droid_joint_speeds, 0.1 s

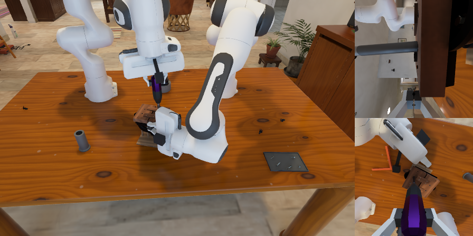R joints 16 -1 22 123 5 58 25, 473 -22 313, -4 5 -100, 19 -98 -6, 32. L joints 11 47 12 99 75 90 -54, 528 -48 152, -53 -85 0, 0 0 -100, 2. Camera 1118 3 669, -78 6 -63, 7 100 1

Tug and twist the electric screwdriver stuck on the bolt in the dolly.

[0.00, 0.00, 0.00, 0.00, 0.00, 0.00, 0.00, 0.73, 0.01, -0.01, 0.01, 0.02, 0.01, -0.02, -0.01, 1.00]
